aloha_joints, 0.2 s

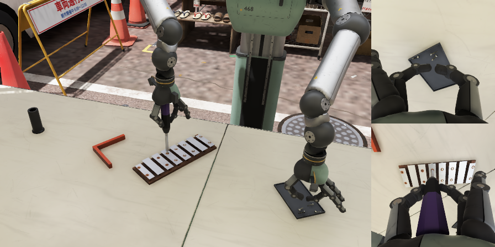R joints 107 32 -127 89 -64 16 -2, 573 -249 160, -4 -1 -100, -83 55 3, 21, tips 0 -22 144, 23 87 142, 0 17 145, -23 78 145. L joints 87 10 -132 42 -54 24 -139, 700 224 48, 6 3 -100, -3 -100 -3, 5, tips 0 12 129, 23 -102 129, 0 -11 131, -23 -102 129. Torso joints 761. Base. Camera 1503 81 808, -80 -23 -56, -28 96 1
[1.519, 0.175, -2.311, 0.739, -0.942, 0.423, -2.418, 0.04, 0.000, 0.012, 0.129, 0.023, -0.102, 0.129, 0.000, -0.011, 0.131, -0.023, -0.102, 0.129, 1.871, 0.566, -2.219, 1.554, -1.125, 0.283, -0.030, 0.17, 0.000, -0.022, 0.144, 0.023, 0.087, 0.142, 0.000, 0.017, 0.145, -0.023, 0.078, 0.145, 0.761, 0.000, 0.000, 0.000]

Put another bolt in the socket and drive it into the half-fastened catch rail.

[1.497, 0.164, -2.319, 0.711, -0.930, 0.429, -2.421, 0.04, 0.000, 0.013, 0.129, 0.023, -0.102, 0.129, 0.000, -0.010, 0.131, -0.023, -0.102, 0.129, 1.823, 0.573, -2.184, 1.535, -1.138, 0.250, -0.046, 0.05, 0.000, 0.002, 0.134, 0.023, 0.089, 0.140, 0.000, -0.017, 0.125, -0.023, 0.078, 0.145, 0.770, 0.000, 0.000, 0.000]
